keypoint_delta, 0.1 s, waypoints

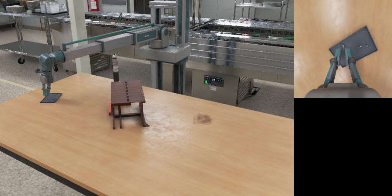R -665 713 1742, -20 98 8, 56 5 83, 13. Base. Camera 763, -1 40 92, 100 3 0

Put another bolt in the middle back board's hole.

R497506503499499499499499499 B500500500
